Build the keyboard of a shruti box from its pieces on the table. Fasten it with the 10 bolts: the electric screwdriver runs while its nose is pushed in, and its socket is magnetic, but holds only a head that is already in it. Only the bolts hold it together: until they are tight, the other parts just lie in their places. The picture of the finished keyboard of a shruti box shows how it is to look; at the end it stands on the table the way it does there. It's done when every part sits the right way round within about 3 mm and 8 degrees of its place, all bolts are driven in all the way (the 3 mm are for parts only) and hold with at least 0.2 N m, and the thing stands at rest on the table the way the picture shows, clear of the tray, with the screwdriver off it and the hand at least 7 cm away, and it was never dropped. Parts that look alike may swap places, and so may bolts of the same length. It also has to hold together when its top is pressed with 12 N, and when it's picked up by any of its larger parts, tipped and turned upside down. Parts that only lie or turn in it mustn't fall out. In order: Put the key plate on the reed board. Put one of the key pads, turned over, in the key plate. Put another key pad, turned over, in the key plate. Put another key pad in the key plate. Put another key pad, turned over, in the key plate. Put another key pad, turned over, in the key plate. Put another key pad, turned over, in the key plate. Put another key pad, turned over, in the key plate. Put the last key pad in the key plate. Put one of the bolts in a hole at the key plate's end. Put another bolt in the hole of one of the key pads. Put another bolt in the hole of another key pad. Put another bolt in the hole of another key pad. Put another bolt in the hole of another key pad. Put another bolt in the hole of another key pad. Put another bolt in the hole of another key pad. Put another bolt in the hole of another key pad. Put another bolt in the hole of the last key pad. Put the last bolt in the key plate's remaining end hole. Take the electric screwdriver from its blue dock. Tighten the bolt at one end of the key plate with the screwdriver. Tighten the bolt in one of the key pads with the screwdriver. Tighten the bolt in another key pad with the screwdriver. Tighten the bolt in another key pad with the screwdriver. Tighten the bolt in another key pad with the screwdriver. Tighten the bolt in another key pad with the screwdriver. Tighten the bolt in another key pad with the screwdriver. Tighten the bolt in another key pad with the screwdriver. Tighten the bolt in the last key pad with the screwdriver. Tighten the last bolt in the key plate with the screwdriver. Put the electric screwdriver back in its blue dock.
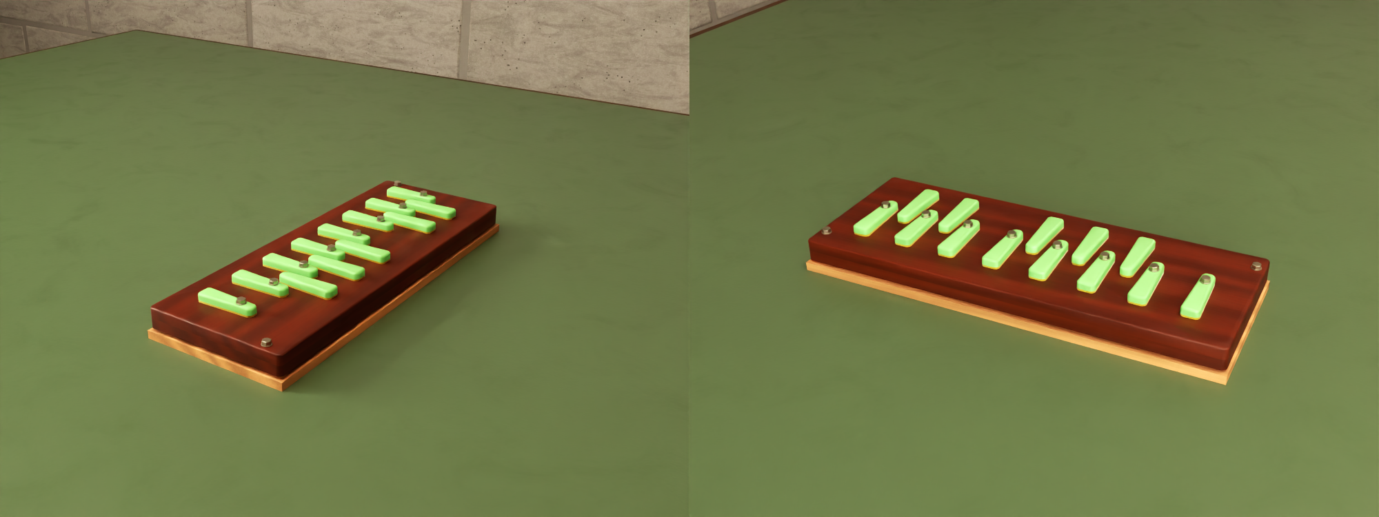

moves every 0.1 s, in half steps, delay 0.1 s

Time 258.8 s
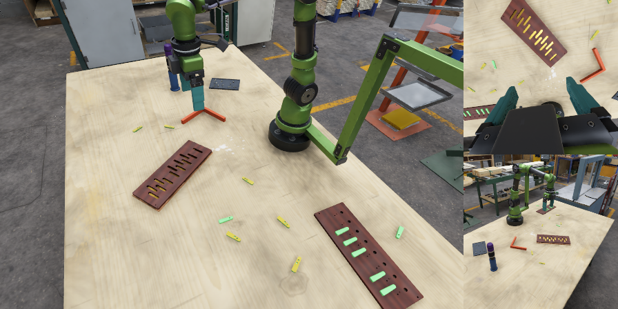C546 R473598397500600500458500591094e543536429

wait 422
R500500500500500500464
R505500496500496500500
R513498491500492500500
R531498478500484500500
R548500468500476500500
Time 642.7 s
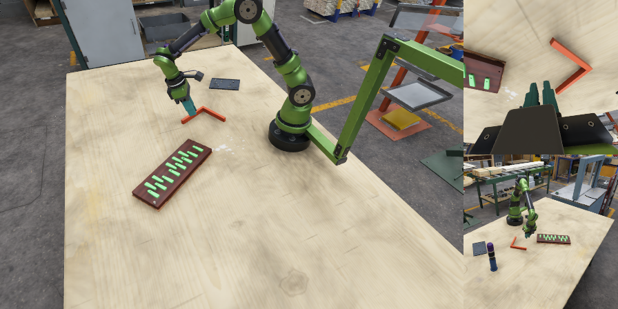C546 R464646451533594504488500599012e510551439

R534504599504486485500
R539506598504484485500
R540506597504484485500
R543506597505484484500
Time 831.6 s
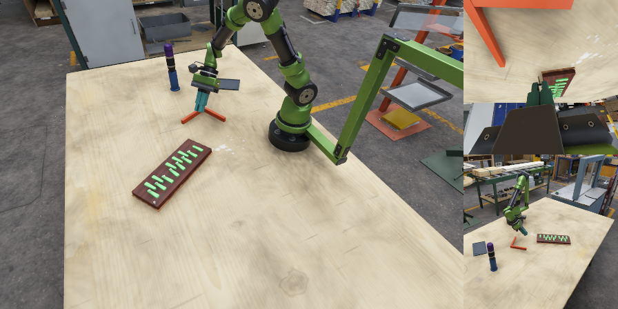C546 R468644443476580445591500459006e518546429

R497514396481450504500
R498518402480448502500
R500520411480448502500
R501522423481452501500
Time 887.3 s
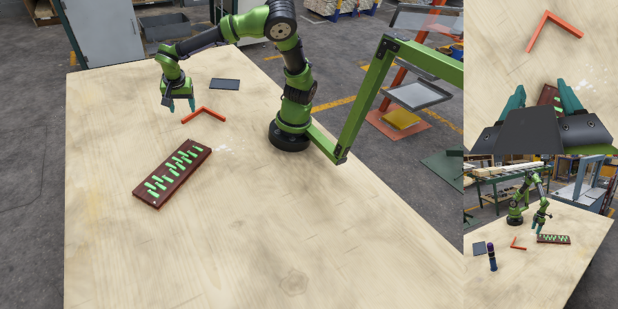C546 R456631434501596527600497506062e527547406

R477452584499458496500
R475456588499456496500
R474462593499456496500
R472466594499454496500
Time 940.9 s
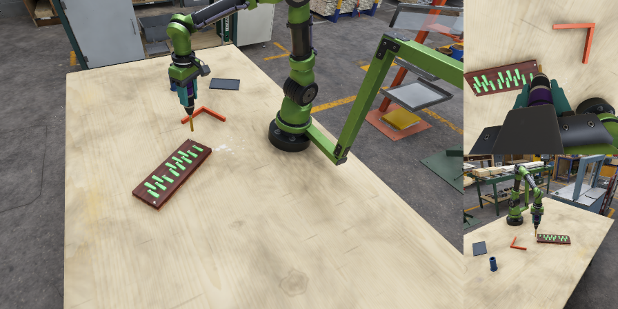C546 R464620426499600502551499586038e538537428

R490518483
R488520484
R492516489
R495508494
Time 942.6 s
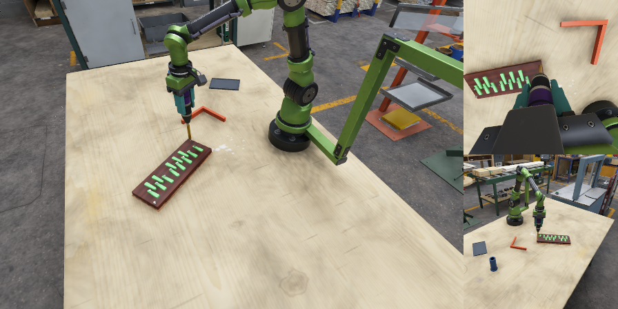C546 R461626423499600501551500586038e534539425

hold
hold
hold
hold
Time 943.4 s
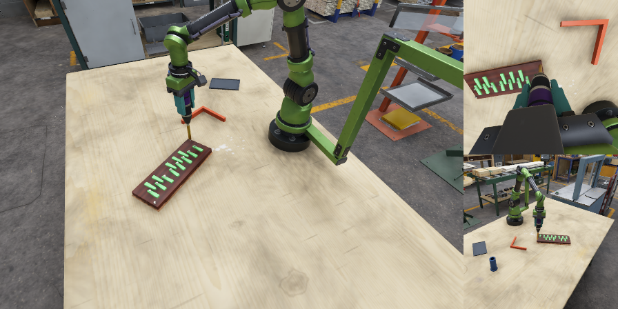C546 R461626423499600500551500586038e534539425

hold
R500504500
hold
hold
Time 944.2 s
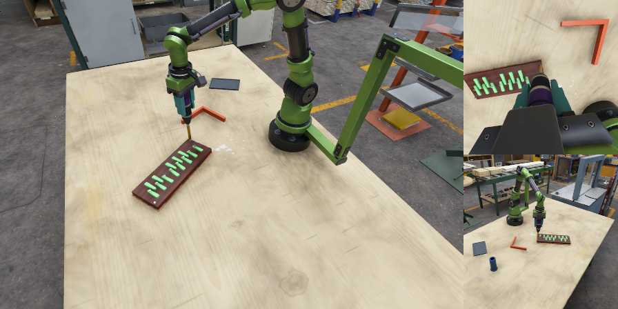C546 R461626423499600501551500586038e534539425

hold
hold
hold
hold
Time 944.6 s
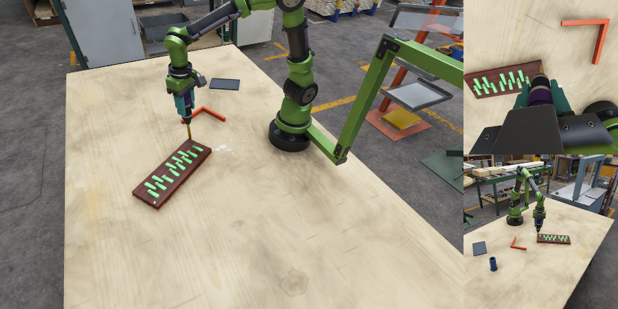C546 R461626422499600500551500586037e533539425

hold
hold
hold
Re497500510
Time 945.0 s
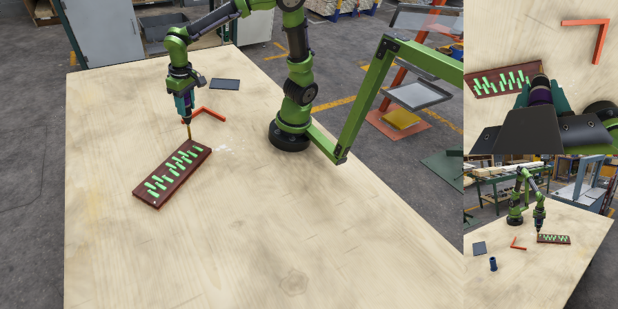C546 R461626422499600500551500586037e533539425

hold
hold
R501504502
hold
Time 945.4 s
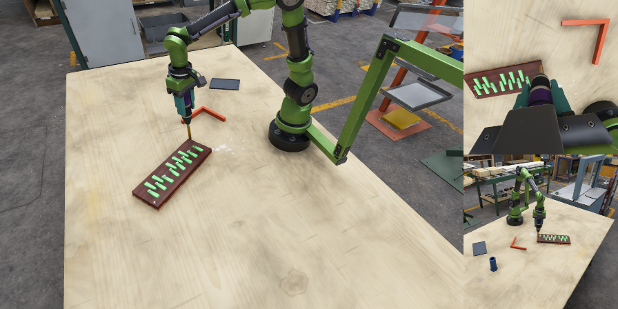C546 R461626422499600500551500586037e533539426

hold
hold
R500506500
hold
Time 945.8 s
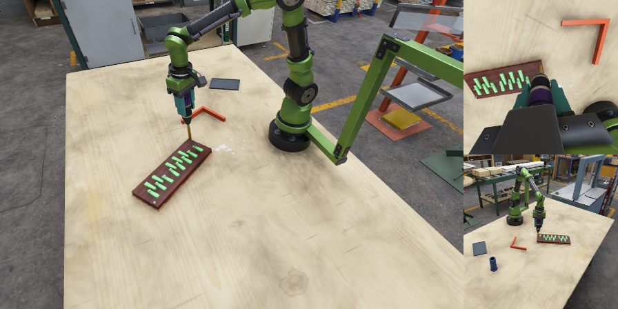C546 R461627423499600500551500586037e534539426

R500504500
hold
hold
hold
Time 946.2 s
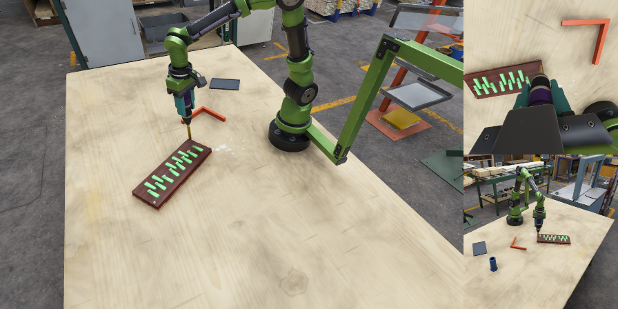C546 R461627422499600500551500586037e533539426

hold
hold
hold
hold
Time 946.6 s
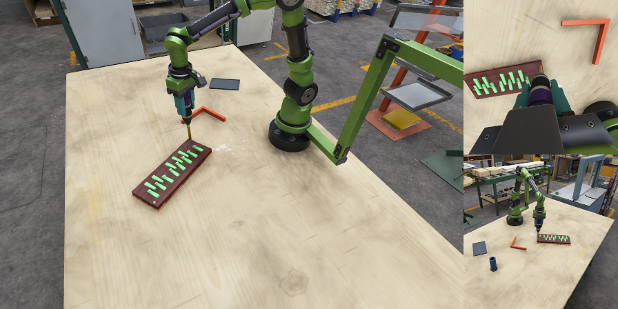C546 R461627422499600500551500586037e533539426

hold
R501502502
R501496502
R501488502
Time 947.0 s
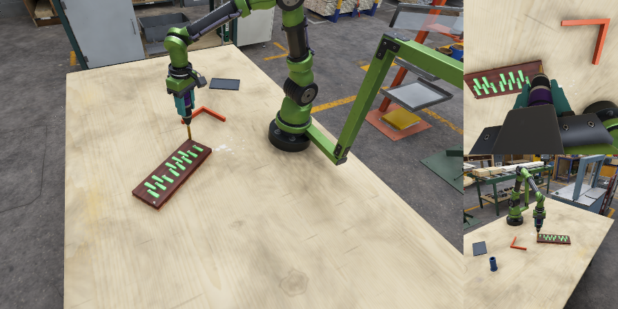C546 R461627422499600500551500586037e533539426

R501480502
R503472508
R507476510
R508484511
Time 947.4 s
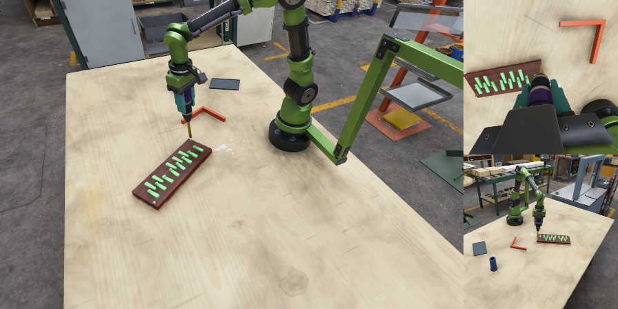C546 R462623424499600501551500586037e536538428

R507492510
hold
hold
hold
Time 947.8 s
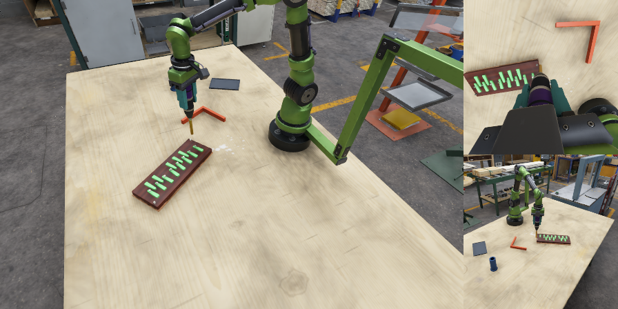C546 R463622425499600501551500586037e537538428

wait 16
R499498498500494500500
R498500497500486500500
R496500495500478500500
R495502494500472500500
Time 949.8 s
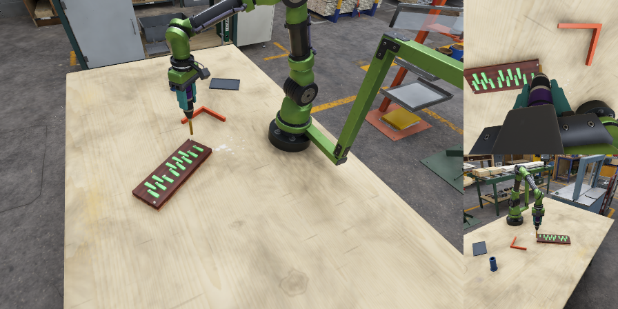C546 R463622425499600501545500589037e537538428

R494506492500470500500
R494508492500470500500
R495508494500474500500
R498506494500482500500
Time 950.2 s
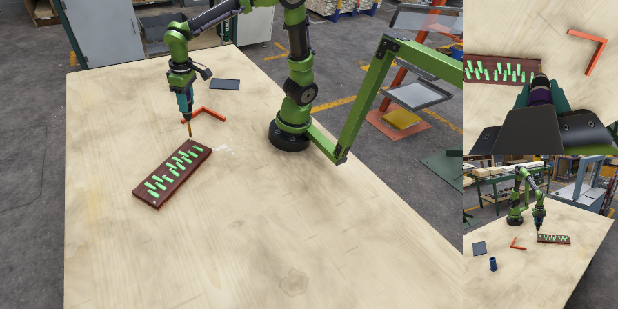C546 R462624423499600500524500597037e535538428

R499504496500490500500
hold
R500498500
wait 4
R500498500
R500500500
R500502500
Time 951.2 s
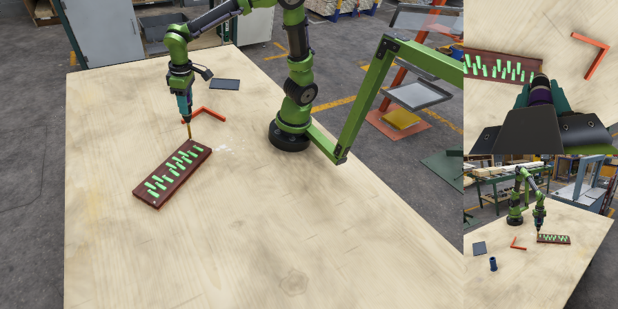C546 R462625422499600500518500598037e534538427

R500504500
R500504500
hold
hold
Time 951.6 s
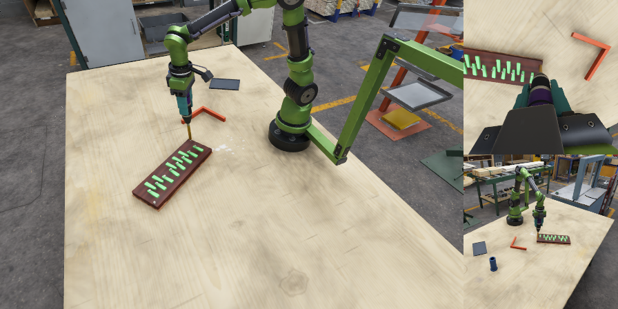C546 R462626422499600500518500598037e534539427

hold
hold
hold
hold
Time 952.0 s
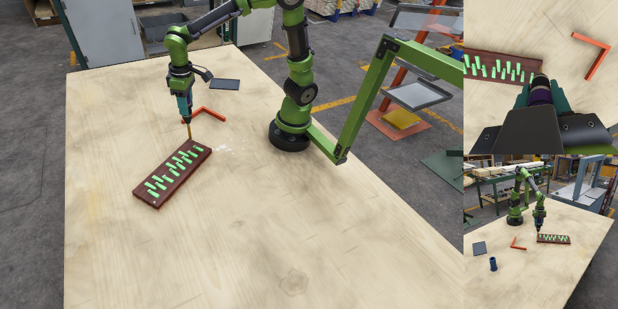C546 R462626422499600500518500598037e534539427

R500502500
R500504500
R500508500
hold
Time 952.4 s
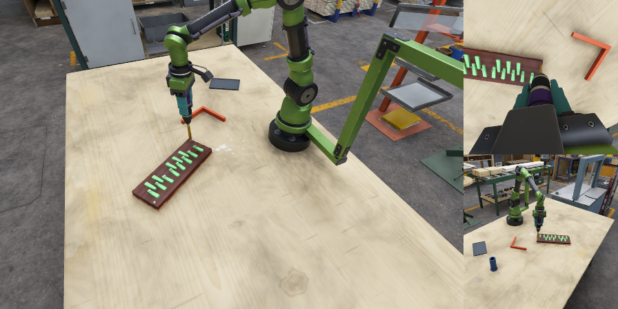C546 R462626422499600500518500598037e534539427

hold
hold
R500506500
R500508500
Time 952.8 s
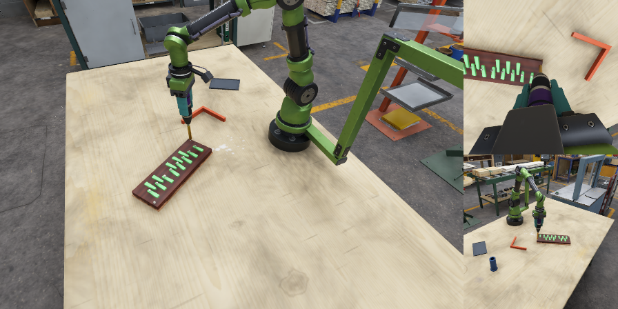C546 R462626422500600500518500598037e534539427

R500506500
hold
hold
R500506500
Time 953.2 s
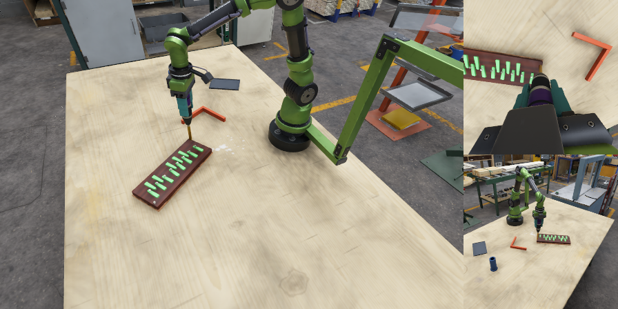C546 R462627422499600500518500598037e533539427

hold
hold
hold
hold
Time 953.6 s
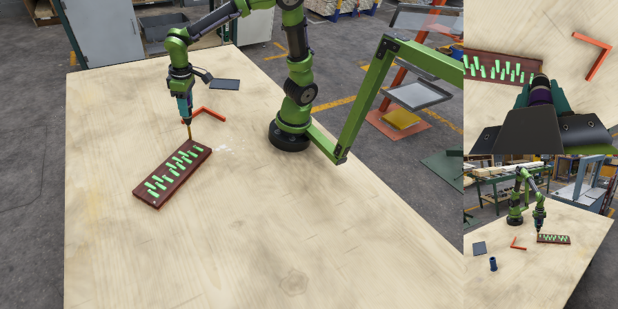C546 R462627422500600500518500598037e533539427

hold
hold
Re497500510
hold
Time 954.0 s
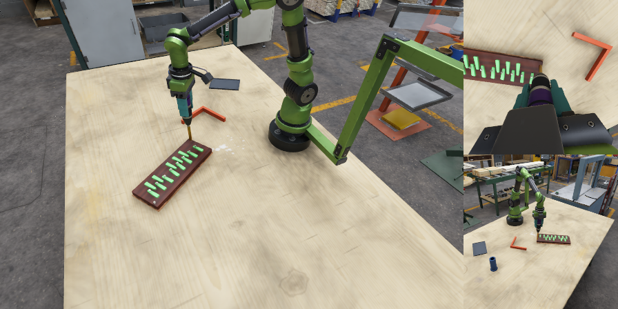C546 R462627422499600500518500598037e533539427

hold
R500506500
hold
hold
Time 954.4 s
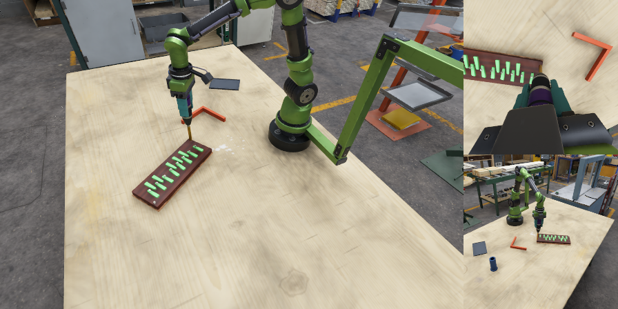C546 R462627422500600500518500598037e533539428

R501506502
hold
hold
hold
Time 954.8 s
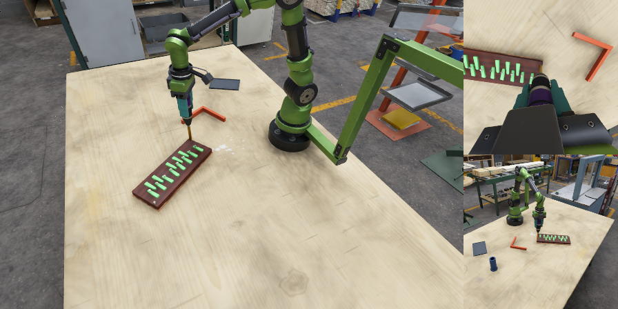C546 R462627422499600500518500598037e533539428

R500506500
hold
hold
R500506500
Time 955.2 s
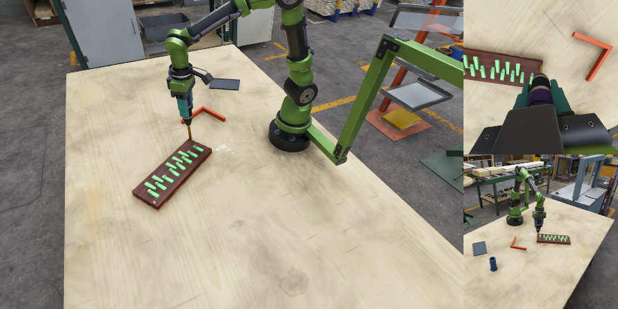C546 R462628422499600500518500598037e533539428

hold
hold
hold
hold
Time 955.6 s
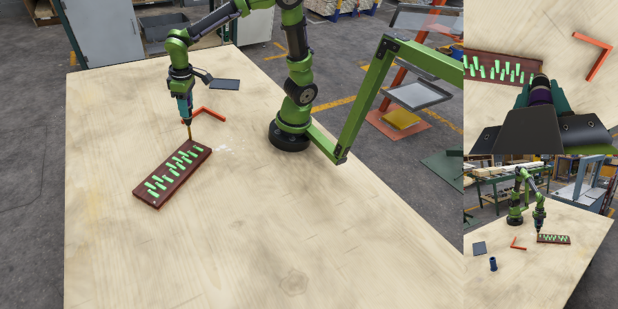C546 R462628422499600500518500598037e533539428

R500506500
hold
hold
R501506502
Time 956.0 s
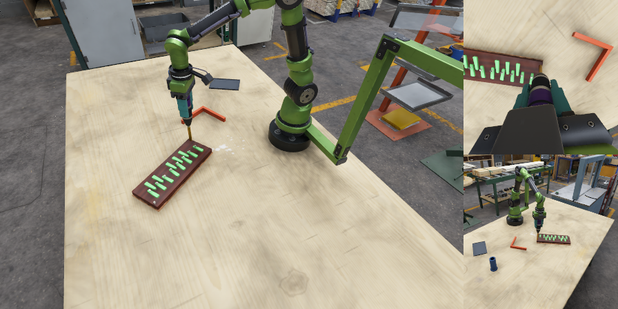C546 R462628422499600500518500598037e533539428

hold
hold
R500506500
hold
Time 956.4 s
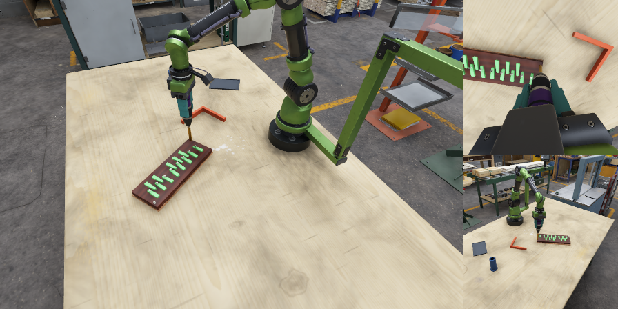C546 R462628422499600500518500598037e533539428

hold
R500506500
hold
hold
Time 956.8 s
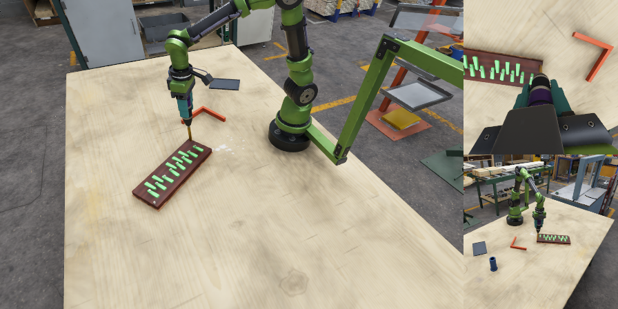C546 R462628422499600500518500598037e533539428

hold
R500506500
hold
hold
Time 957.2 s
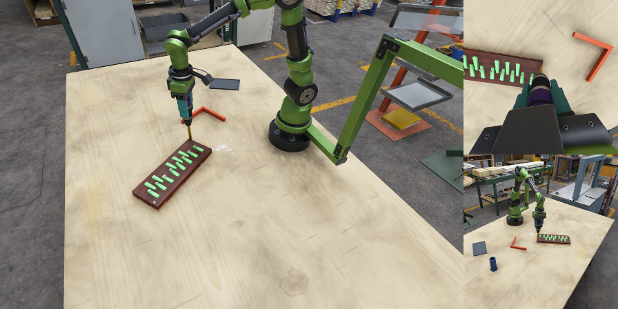C546 R462628422499600500518500598037e533539428

hold
R501506502500500500490
hold
hold
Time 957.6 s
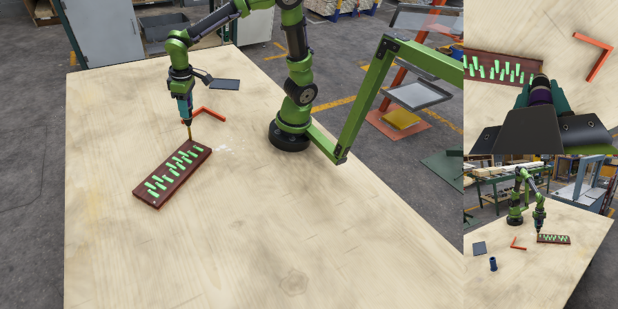C546 R462628422499600500518500598037e533539428

hold
hold
hold
hold
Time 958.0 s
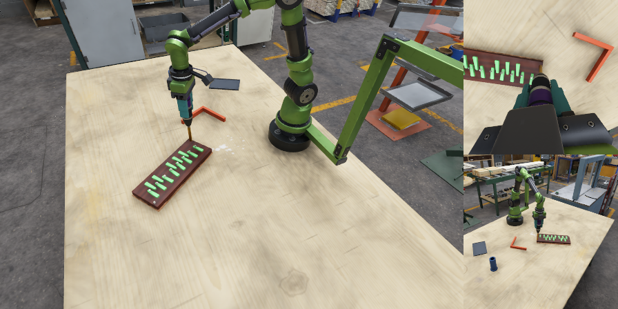C546 R462628422499600500518500598037e533539428

hold
hold
hold
R500504500
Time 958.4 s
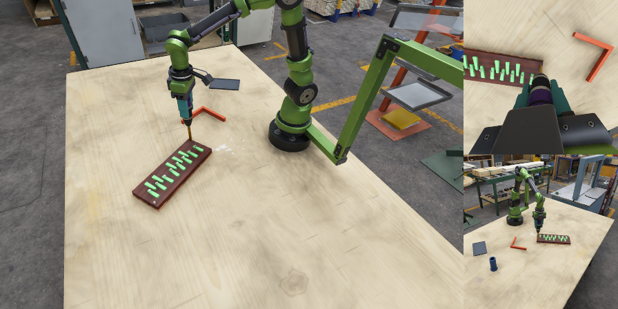C546 R462628422499600500518500598037e533539428

R500498500500496500500
R500486500500492500500
R501464502
R502446499500496500500
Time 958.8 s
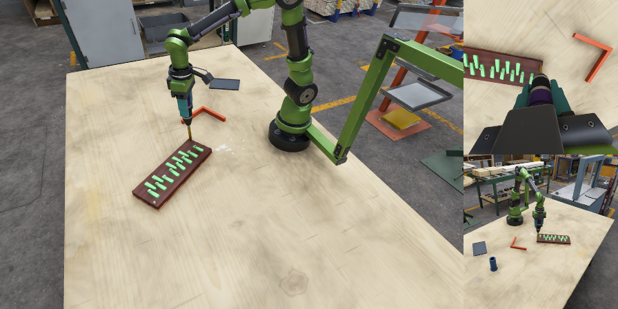C546 R462627422499600500515500599037e533539428

R512456489500496500500
R521478478500494500500
R528490474500492500500
R525490477500492500500
